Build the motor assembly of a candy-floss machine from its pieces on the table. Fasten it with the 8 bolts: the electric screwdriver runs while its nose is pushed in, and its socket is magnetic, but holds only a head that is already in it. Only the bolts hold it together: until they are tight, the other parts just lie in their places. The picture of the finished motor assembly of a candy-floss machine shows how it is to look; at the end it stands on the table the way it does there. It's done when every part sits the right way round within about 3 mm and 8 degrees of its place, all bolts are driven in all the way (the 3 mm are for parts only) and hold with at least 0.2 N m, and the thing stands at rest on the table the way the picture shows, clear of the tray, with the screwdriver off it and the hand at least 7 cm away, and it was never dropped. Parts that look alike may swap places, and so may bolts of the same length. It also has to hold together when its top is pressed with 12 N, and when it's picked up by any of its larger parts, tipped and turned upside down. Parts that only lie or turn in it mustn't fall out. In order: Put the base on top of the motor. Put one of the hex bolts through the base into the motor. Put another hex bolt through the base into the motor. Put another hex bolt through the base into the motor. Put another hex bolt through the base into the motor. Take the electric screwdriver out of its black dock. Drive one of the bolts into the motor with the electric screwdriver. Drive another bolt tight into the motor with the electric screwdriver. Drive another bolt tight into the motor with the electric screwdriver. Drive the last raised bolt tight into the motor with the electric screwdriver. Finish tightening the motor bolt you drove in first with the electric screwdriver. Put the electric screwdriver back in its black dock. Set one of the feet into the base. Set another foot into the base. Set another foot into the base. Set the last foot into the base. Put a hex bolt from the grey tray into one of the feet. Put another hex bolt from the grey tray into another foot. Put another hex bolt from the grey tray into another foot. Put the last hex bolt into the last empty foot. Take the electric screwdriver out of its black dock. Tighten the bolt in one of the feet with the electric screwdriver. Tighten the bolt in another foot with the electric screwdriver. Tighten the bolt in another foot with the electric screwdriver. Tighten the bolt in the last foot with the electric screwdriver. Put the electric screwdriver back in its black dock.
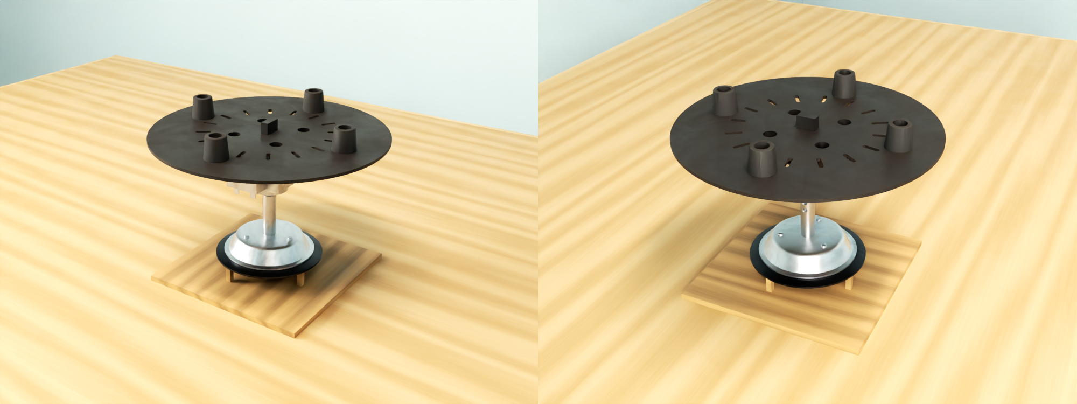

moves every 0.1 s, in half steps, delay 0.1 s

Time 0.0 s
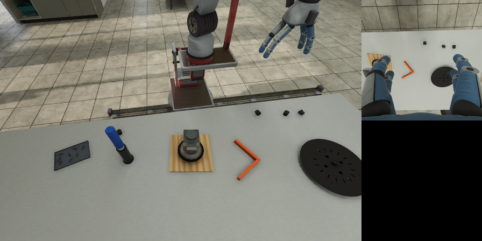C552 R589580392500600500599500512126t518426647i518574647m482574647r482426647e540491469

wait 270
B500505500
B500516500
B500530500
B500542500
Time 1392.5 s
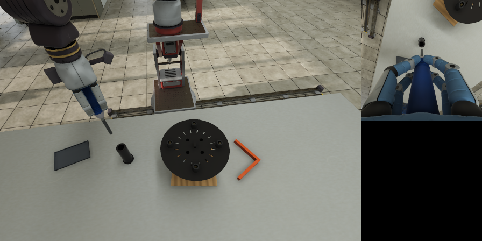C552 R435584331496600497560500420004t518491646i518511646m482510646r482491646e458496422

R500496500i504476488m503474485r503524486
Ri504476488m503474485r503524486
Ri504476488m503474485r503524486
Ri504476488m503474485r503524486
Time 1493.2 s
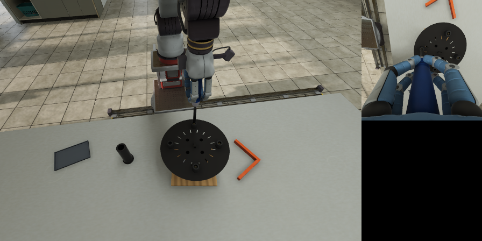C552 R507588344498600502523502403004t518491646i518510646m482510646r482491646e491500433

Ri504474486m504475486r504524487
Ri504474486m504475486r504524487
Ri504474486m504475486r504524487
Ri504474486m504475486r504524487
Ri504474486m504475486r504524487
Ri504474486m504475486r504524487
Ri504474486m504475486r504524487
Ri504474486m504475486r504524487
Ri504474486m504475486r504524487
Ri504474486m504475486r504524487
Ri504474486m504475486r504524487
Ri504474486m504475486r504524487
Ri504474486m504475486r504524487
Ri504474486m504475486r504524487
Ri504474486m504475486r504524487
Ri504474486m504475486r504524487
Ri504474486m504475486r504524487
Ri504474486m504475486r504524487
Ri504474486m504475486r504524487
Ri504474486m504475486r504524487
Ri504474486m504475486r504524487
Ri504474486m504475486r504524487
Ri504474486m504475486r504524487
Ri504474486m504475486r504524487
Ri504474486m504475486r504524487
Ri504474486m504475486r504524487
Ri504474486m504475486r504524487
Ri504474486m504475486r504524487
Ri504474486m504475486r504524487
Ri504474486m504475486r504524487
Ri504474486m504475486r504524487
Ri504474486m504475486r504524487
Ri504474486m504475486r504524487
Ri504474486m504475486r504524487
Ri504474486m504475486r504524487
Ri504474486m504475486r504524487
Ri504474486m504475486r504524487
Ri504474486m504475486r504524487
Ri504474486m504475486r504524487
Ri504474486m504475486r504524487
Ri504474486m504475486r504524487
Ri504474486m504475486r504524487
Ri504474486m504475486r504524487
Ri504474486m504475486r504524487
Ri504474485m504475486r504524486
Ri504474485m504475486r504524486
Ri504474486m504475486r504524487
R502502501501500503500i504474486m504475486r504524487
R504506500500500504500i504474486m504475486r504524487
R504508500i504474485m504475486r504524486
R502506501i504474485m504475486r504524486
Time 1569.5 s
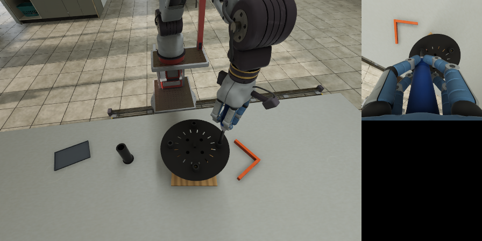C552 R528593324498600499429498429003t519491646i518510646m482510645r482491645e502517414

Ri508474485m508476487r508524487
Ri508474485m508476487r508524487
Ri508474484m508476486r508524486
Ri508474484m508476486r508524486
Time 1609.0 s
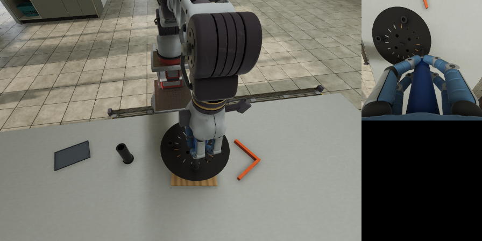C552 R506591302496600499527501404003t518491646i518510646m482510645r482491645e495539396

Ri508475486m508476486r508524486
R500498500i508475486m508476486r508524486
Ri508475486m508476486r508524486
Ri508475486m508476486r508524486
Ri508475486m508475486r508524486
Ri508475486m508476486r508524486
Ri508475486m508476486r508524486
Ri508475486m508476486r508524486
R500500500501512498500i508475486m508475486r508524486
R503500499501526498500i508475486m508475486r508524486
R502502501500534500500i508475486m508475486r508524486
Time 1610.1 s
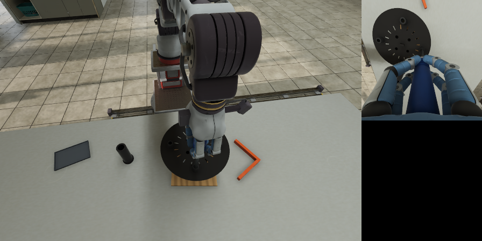C552 R506591302496600500517501402003t519491646i518510646m482510645r482491645e495540395

R503502504500536500500i508475486m508476486r508524486
R501502503498538499500i508475486m508475486r508524486
R499500502500538500500i508475486m508475486r508524486
R497500501500536500500i508475486m508475486r508524486
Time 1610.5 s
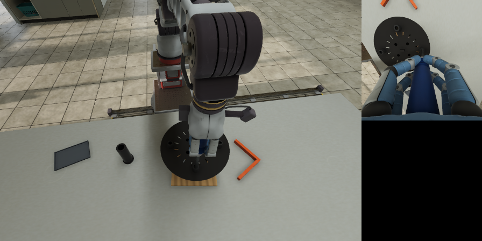C552 R507591302496600500489500401003t518491646i518510646m482510645r482491645e495540395

R497500498501536498500i508475486m508475486r508524486
R497500498501538498500i508475486m508475486r508524486
R499500497500536500500i508475486m508476486r508524486
R504500497500536500500i508475486m508476486r508524486
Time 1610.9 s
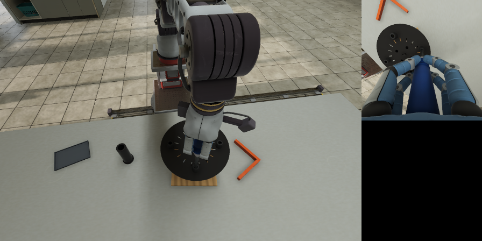C552 R506591302496600501463500407003t519491646i518510646m482510645r482491645e494542394

R504500497500536500500i508475486m508475486r508524486
R503500499498536499500i508475486m508475486r508524486
R503500502498536499500i508475486m508475486r508524486
R501500503500538500500i508475486m508475486r508524486
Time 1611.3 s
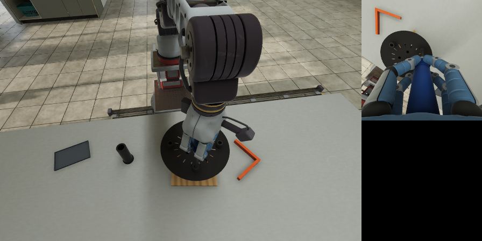C552 R507591302497600501439499421003t518491646i518510646m482510645r482491645e495543393

R500500500500536500500i508475486m508475486r508524486
R500500500500526500500i508475486m508475486r508524486
Ri508475486m508475486r508524486
Ri508475486m508475486r508524486
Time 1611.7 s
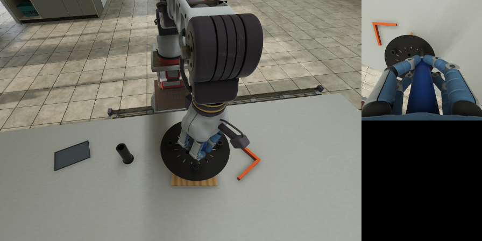C552 R507591302497600502425499434003t519491646i518510646m482510645r482491645e495544393

Ri508475486m508475486r508524486
Ri508475486m508475486r508524486
Ri508475486m508475486r508524486
Ri508475486m508475486r508524486
Ri508475486m508475486r508524486
Ri508475486m508475486r508524486
Ri508475486m508475486r508524486
Ri508475486m508475486r508524486
Ri508475486m508475486r508524486
R500500500500496500500i508475486m508475486r508524486
R500500500501482498500i508475486m508475486r508524486
R502500501501468498500i508475486m508475486r508524486
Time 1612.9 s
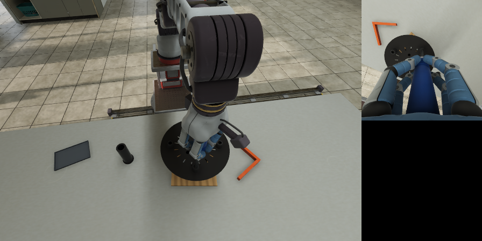C552 R507591302497600502429499430003t519491646i518510646m482510645r482491645e495544393

R503502504500464500500i508475486m508475486r508524486
R503500504500462500500i508475486m508475486r508524486
R498500503501462498500i508475486m508475486r508524486
R496500503501464498500i508475486m508475486r508524486
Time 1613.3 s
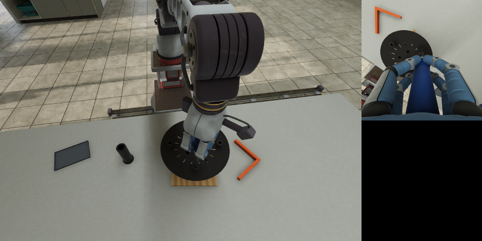C552 R507591303496600501451499413003t519491646i518511646m482510645r482491645e495541395

R496500500501464498500i508475487m508475486r508524487
R497500498503464499500i508475486m508475486r508524486
R497500496503464499500i508475486m508475486r508524486
R500500496500464500500i508475486m508475486r508524486
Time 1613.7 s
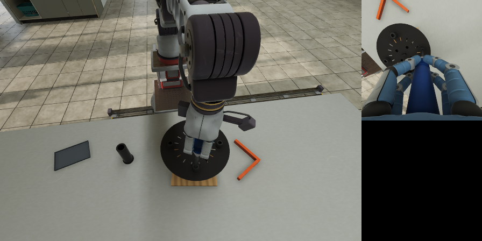C552 R506591302496600501477500403003t519491646i518510646m482510645r482491645e494541394

R504500497500464500500i508475486m508475486r508524486
R505500498500462500500i508475486m508475486r508524486
R504500500500462500500i508475486m508475486r508524486
R501500503500464500500i508475486m508475486r508524486
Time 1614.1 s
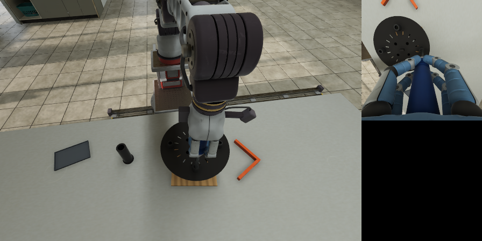C552 R507591302496600500505500400003t519491646i518510646m482510645r482491645e495541395

R499500502500464500500i508475486m508475486r508524486
R497500501501468498500i508475486m508475486r508524486
R498500499501482498500t497517491i508475487m508475486r508524487
Ri508475487m508475486r508524487
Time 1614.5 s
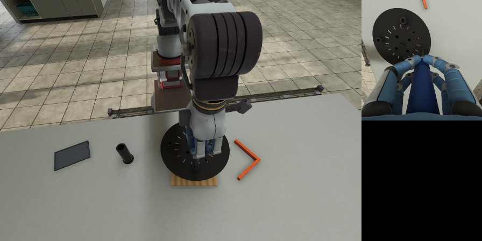C552 R506591302496600500526501404003t519491646i518510646m482510645r482491645e495540395

R500498500i508475486m508475486r508524486
Ri508475486m508475486r508524486
Ri508475486m508475486r508524486
Ri508475487m508475486r508524487
Ri508475487m508475486r508524487
Ri508475486m508475486r508524486
Ri508475486m508475486r508524486
Ri508475486m508475486r508524486
Ri508475487m508475486r508524487
Ri508475487m508475486r508524487
Ri508475486m508475486r508524486
Ri508475486m508475486r508524486
Ri508475486m508475486r508524486
Ri508475486m508475486r508524486
Ri508475486m508475486r508524486
Ri508475486m508475486r508524486
Ri508475486m508475486r508524486
Ri508475486m508475486r508524486
Ri508475486m508475486r508524486
Ri508475486m508475486r508524486
Ri509475486m508475486r508524486
Ri509475486m508475486r508524486
Ri509475486m508475486r508524486
Ri509475486m508475486r508524486
Ri509475486m508475486r508524486
Ri509475486m508475486r508524486
Ri509475486m508475486r508524486
Ri509475486m508475486r508524486
Ri509475486m508475486r508524486
Ri509475486m508475486r508524486
Ri509475486m508475486r508524486
Ri509475486m508475486r508524486
Ri509475486m508475486r508524486
Ri509475486m508475486r508524486
Ri509475486m508475486r508524486
Ri509475486m508475486r508524486
Ri509475486m508475486r508524486
Ri509475486m508475486r508524486
Ri509475486m508475486r508524486
Ri509475486m508475486r508524486
Ri509475486m508475486r508524486
Ri509475486m508475486r508524486
Ri509475486m508475486r508524486
Ri509475486m508475486r508524486
Ri509475486m508475486r508524486
Ri509475486m508475486r508524486
Ri509475486m508475486r508524486
Ri509475486m508475486r508524486
Ri509475486m508475486r508524486
Ri509475486m508475486r508524486
Ri509475486m508475486r508524486
Ri509475486m508475486r508524486
Ri509475486m508475486r508524486
Ri509475486m508475486r508524486
Ri509475486m508475486r508524486
Ri509475486m508475486r508524486
Ri509475486m508475486r508524486
Ri509475486m508475486r508524486
Ri509475486m508475486r509524486
Ri509475486m508475486r509524486
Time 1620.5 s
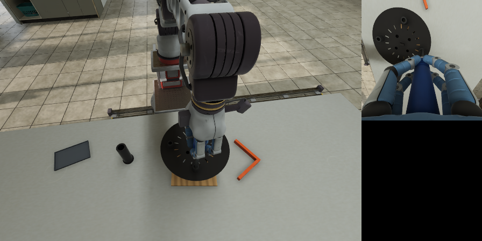C552 R506591302496600500526501404003t519491646i518510646m482510645r482491645e494540395

Ri509475486m508475486r509524486
Ri509475486m508475486r509524486
Ri509475486m508475486r509524486
Ri509475486m508475486r509524486
R501498503i509475486m508475486r509524486
R501498503498500499500i509475486m508475486r509524486
R501498503497500498500i509475486m508475486r509524486
Ri509475486m508475486r509524486
Ri509475486m508475486r509524486
